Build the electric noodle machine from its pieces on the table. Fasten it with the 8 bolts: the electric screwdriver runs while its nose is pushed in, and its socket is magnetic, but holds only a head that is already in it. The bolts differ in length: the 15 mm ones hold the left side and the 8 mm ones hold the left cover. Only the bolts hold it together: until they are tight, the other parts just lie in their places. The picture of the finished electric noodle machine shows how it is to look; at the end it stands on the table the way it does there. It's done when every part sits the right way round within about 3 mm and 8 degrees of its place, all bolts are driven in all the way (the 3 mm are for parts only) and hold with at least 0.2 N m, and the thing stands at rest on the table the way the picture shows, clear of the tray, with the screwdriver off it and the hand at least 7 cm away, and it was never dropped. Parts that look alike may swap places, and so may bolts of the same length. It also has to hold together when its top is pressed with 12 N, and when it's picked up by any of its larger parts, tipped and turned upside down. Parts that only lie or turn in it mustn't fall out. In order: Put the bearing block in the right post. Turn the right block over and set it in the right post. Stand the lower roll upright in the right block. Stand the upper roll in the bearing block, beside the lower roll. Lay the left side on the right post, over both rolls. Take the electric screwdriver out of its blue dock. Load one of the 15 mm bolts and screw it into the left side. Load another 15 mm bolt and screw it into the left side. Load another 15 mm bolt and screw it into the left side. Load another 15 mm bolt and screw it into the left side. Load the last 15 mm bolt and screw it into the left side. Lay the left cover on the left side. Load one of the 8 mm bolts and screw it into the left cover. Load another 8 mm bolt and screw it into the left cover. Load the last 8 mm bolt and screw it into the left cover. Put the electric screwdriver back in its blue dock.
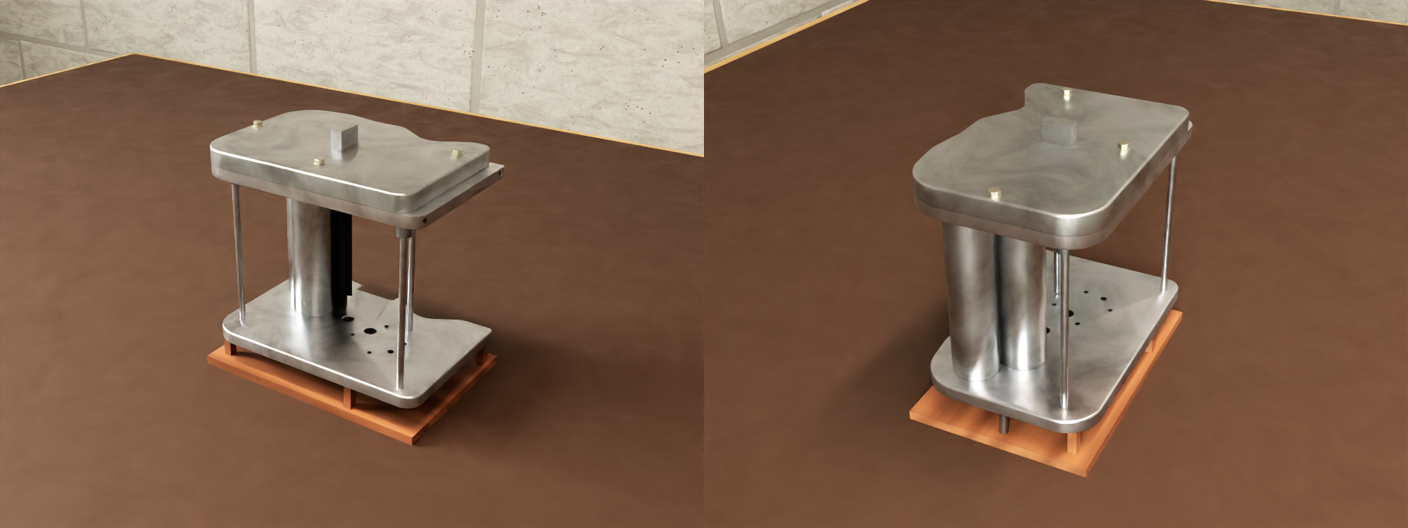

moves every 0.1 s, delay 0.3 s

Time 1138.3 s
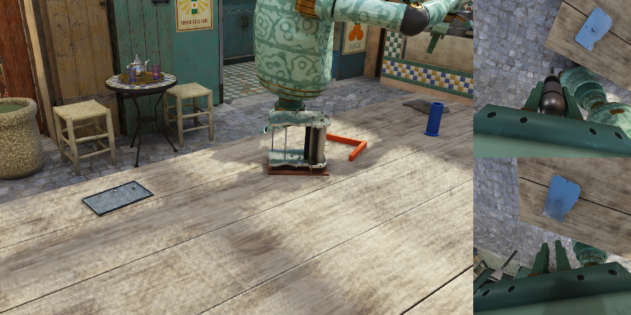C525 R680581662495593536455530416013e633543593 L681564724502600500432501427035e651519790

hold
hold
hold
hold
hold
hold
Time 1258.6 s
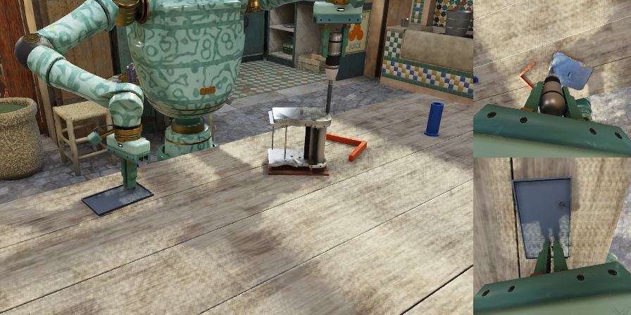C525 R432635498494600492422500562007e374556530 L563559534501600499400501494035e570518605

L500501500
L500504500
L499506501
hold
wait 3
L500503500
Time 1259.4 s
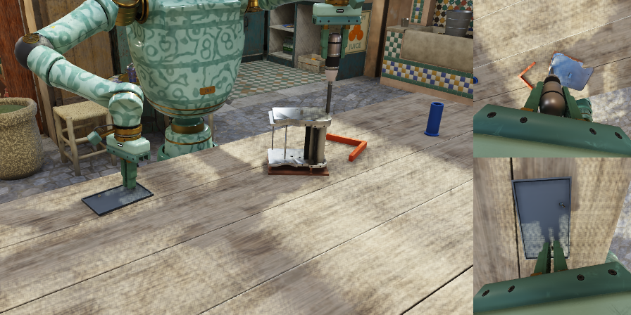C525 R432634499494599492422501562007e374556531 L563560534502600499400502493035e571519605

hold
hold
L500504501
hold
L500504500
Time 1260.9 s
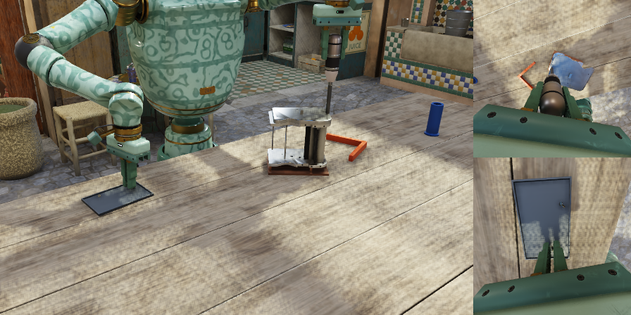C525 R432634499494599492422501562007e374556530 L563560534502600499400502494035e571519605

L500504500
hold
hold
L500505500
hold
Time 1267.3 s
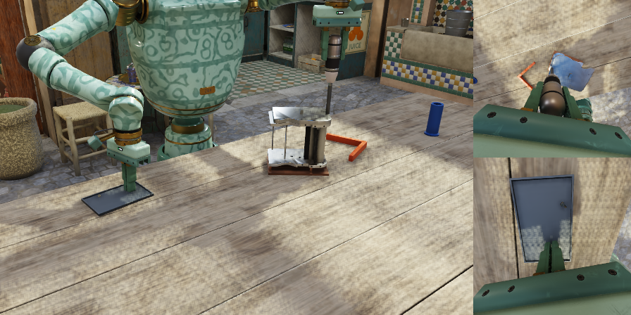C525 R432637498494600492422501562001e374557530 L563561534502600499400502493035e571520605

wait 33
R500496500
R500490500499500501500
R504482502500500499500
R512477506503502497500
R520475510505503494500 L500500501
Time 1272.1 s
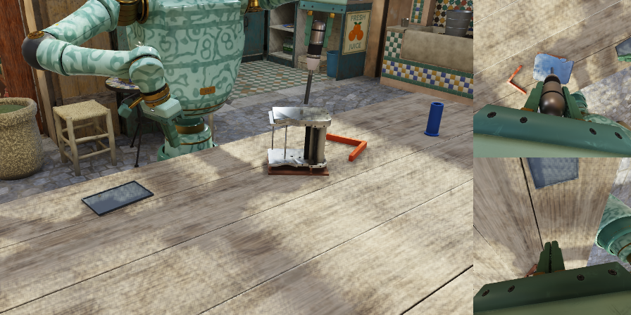C525 R466607513529594517436505577001e383554524 L546552534487598488402489514034e573519607

R523483512508503493500 L449504500486515509500
R515489508505502495500 L457504501488512508500
R510493505503501497500 L469503502491509506500
R506496504502501498500 L478503502494506504500
R504497503 L483504501495504502500
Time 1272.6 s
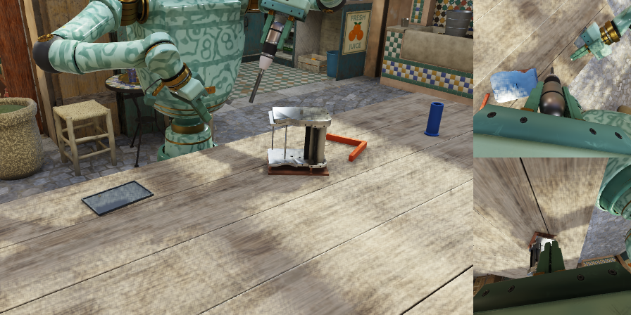C525 R484595521546583531443501582001e389556522 L517553534464589472414480546035e573532606

R502498502501500499500 L487504500497503502500
L491503500
R500500500500500500500 L495503499
L497503499499500500500
R499500501
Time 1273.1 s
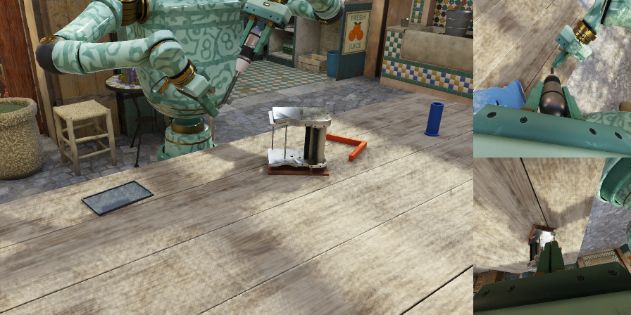C525 R486593522549581533444500583001e390556522 L508556534456584468420479556035e572538605

R499499501 L499499501
hold
hold
hold
hold
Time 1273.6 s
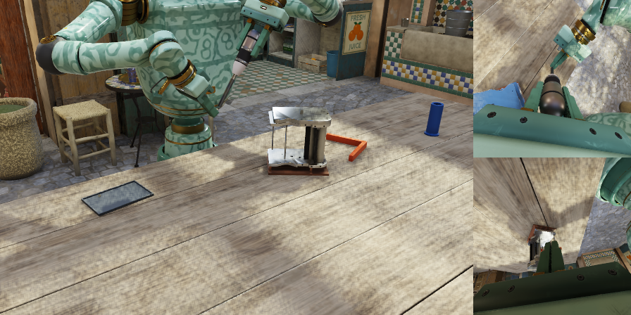C525 R486593522549581533444500583001e390556522 L506557534456584468420480556035e571539605

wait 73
R501498501
R502497502
R502497502
R501497501
R501497501
R501497501
R501498502
hold
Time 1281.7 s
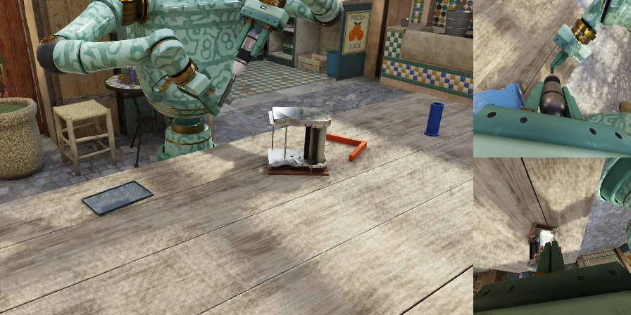C525 R487592522549581533444500583001e391555522 L506557534456584468420480556035e571539605

hold
R499499501
hold
R499498500
hold
R500498499
R501499500
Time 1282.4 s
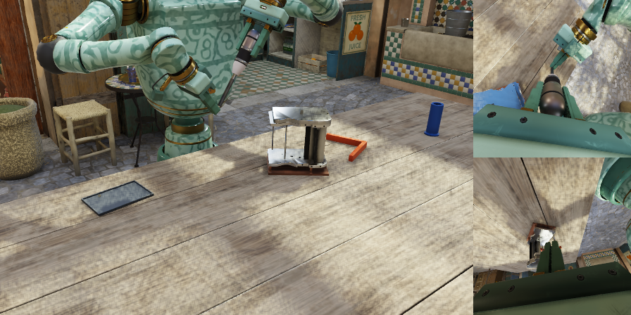C525 R487592523549581533444500583001e391555522 L506557534456584468420480556035e571539605

hold
R501499501
R501499502
hold
R500499501
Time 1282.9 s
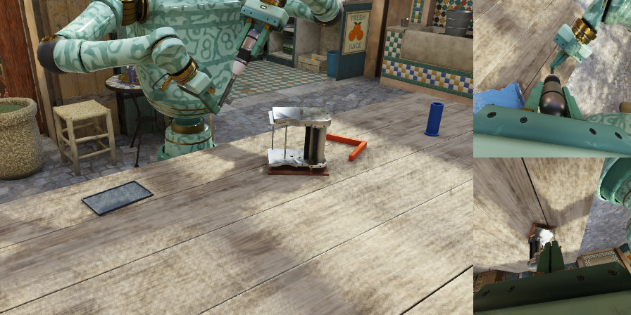C525 R488592523549581533444500583001e391555521 L507557534456584467419480556035e572539605

hold
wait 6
L499499501502497502500
L499499501505491505500
L499500501507486506500
L499500501508485507500
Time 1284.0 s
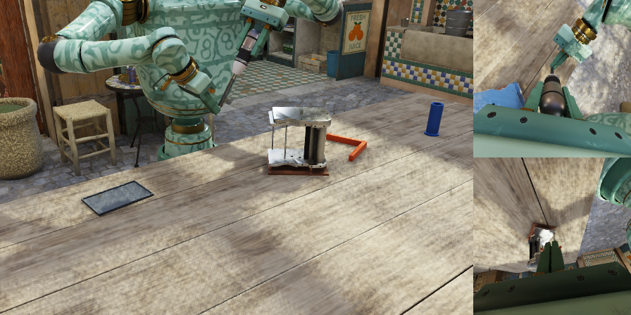C525 R488592523549581533444500583001e391555521 L507557534457584468419480555035e571538605

L499499500508485507500
L500498501508485507500
L499498501508484506500
L499499501508484506500
L499498501508485507500
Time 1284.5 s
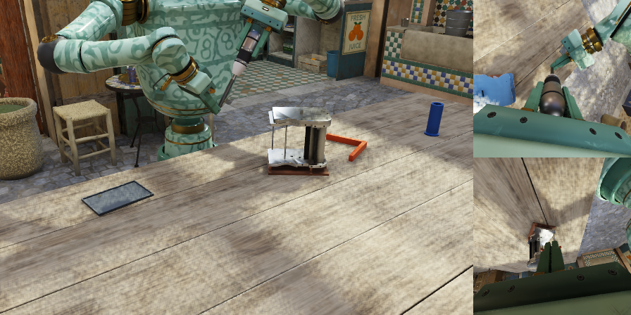C525 R488592523549581533444500583001e391555521 L507557534457584468411465529035e573536605

L500498501508485507500
L499498501508484507500
L499498501508484507500
L499498501508485506500
L499498501508485507500e500498500
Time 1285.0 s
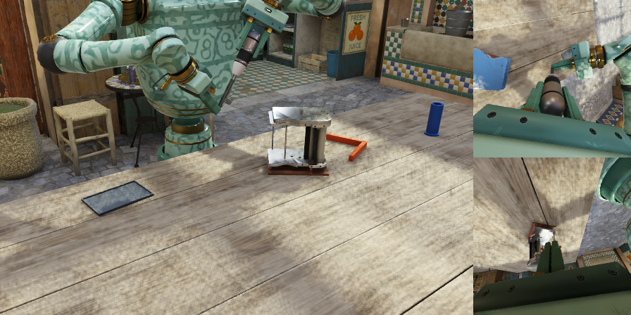C525 R488591523549581533444500583001e391555521 L507557534457584468412453496035e573532606

L499498501508485507500
L499499502508485507500
L499499502508485507500
L499498501508485507500
L499498501506488505500
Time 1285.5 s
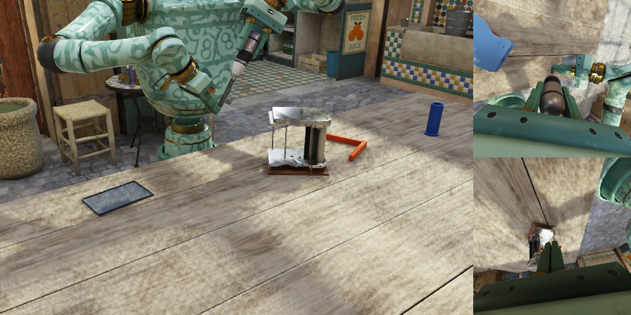C525 R488592523549581533444500583001e391555521 L506557534457585469425447461035e574530607

L499498501503494503500
hold
hold
hold
hold
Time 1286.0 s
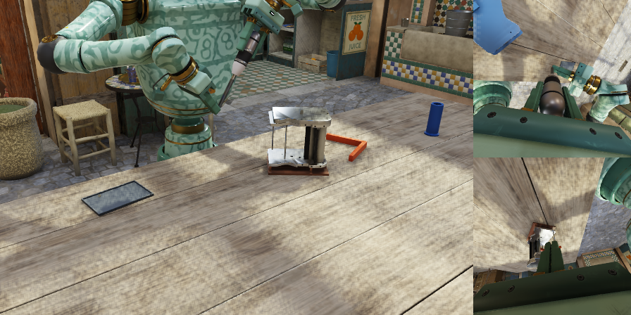C525 R488591523549581533444500583001e391555521 L506557534457585469436447444035e574528607

hold
hold
R499500500
hold
hold
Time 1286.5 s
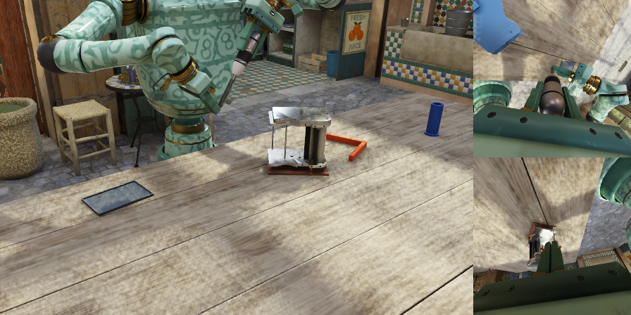C525 R488591523549581533444500583001e391555521 L506557534457585469436447444035e574528607

hold
hold
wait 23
R500501501500500500514
R500501501500500500512
hold
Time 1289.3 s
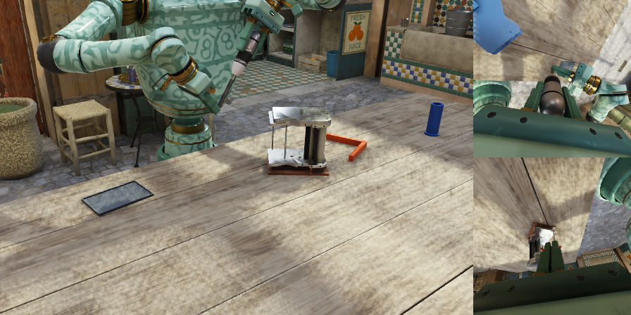C525 R488592523549581533444500583002e391555522 L506557534457585469436447444035e574528607

hold
R498498499499499500500 L502497501
R493497497497497499500 L505492503500501499500
R488498494494491498500 L510490502500505494500
R483503493488483496500 L516491499502511487500
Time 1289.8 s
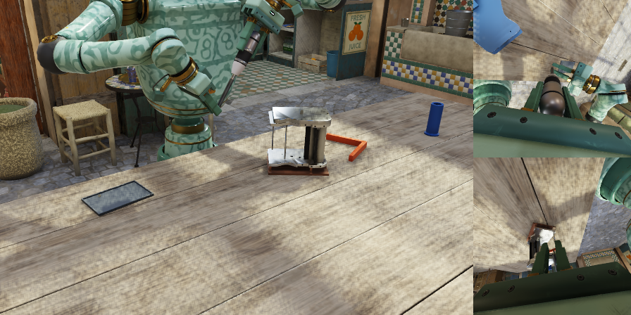C525 R487592522549581533444500583013e391555522 L506557534457585469436447444035e574528607

R480508491483476494496 L522494495503517481500
R479510490482472493500 L526496492505522478500
R480511490482470494500 L528496492506524477500
R480511490481470494500 L527497492507524479500
R480511491482470494500 L524498493508521482500
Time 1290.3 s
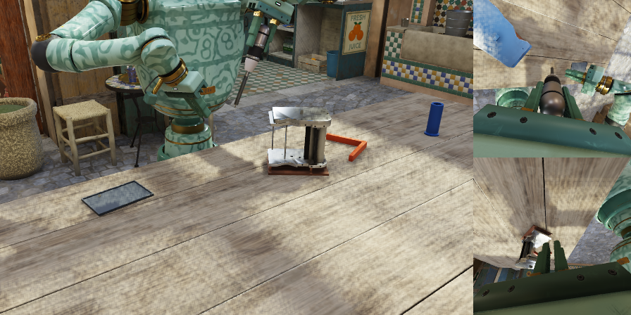C525 R478595518545584530421522557009e386555524 L516554532474595482414469460035e568519603

R480510491483469495500 L519500494507517486500
R480510490483469495500 L513502496504512490500
R480510490483469495500 L507504498502506494500
R480510490484469496500 L503505500
R480510490485468497500 L501505500
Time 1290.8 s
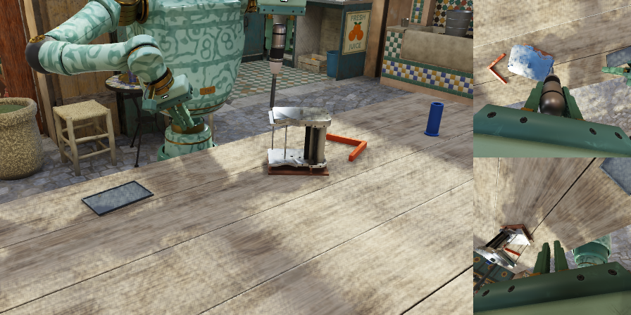C525 R467601512539589525409541497009e381556526 L527554529499600498400499491035e556514595

R479511491485468497500 L500503500500501500500
R479511491486468497500
R478511492486467497500 L499498501500500500500
R479510491487467498500
R479510490487467498500e494505506
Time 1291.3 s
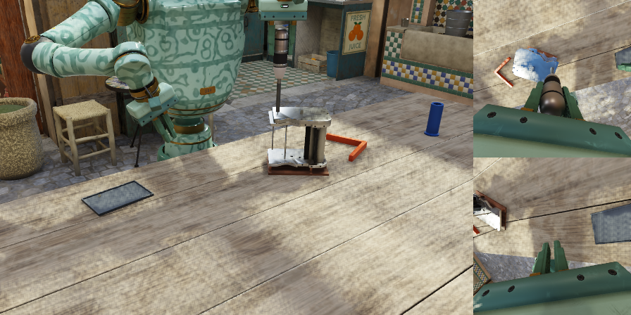C525 R455608505531593520436536432009e377557529 L528556528501600499400501494035e556515594

R479510490488467498500
R478510490488466499500
R479510490489466500500
R479510490489466500500
R480510491490466500500 L500499501
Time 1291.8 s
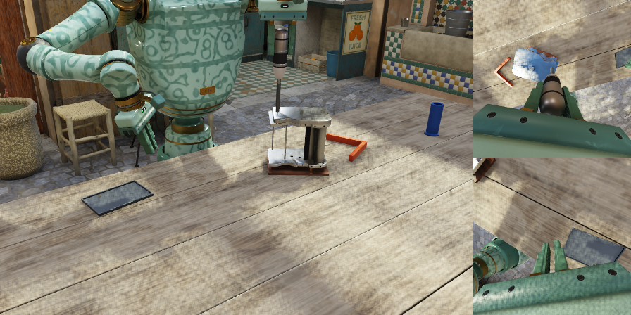C525 R445613499524596515485519403009e373559532 L528556528501600499400501493035e556515594

R480509491491466500500
R479509491491466501500
R479510491492465501500
R479510490492465502500
R479510491493465502500
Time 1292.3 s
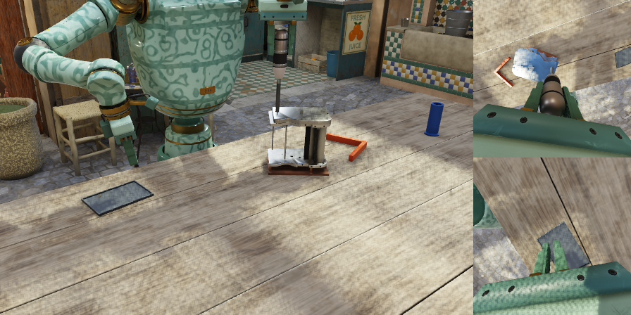C525 R434619493515598510551501414009e370559534 L528556528501600499400501494035e556515594

R479511491493465502500
R480512491494466503500
R482512492495468503500
R483512493496471503500
R483514493496473503500
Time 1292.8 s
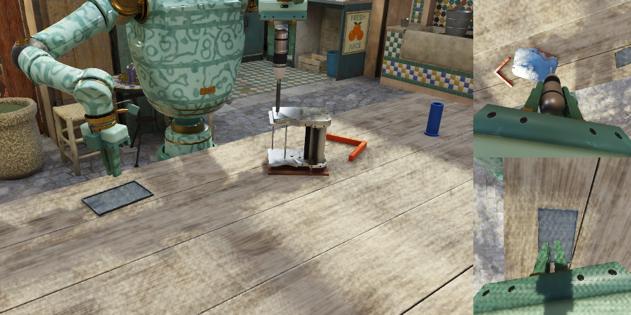C525 R425624489506600506590497456009e368560537 L528556528501600499400501494035e556515594

R486515494497478502500
R491514497498485502500
R496512499499492501500
R498509499
R500505500
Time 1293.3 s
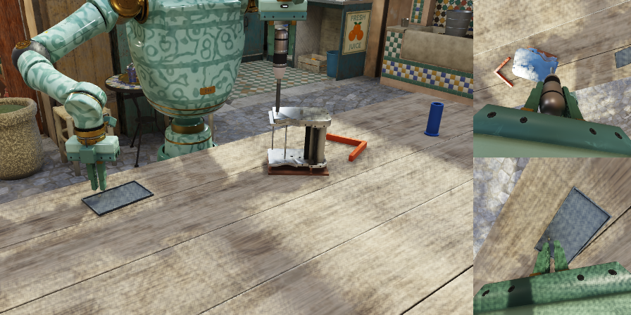C525 R418632486500600502600500499009e367562538 L528556528501600499400501494035e556515595

R500503500
R500502500
hold
hold
hold
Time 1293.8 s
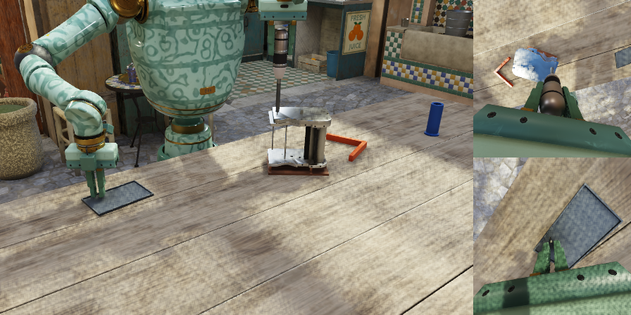C525 R417635486500600502600500501009e368564539 L528556528501600499400501494035e556515595

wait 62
L501500502
L501501503
L501502502
L500501501
L499501501
L499502501
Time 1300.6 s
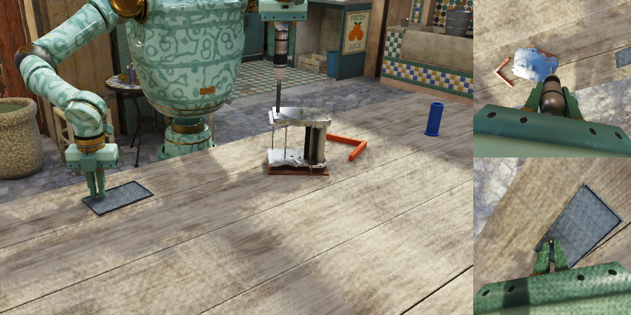C525 R417635486500600501600500501009e368564539 L529557529501600499400501493035e557516595

L499503500
L499502500
L500498501
hold
hold
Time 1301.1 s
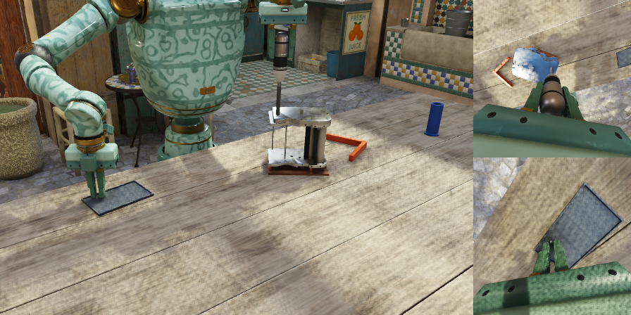C525 R417635486500600501600500501009e368564539 L528559529502600499400502493035e557516595

L499499501
hold
hold
hold
hold
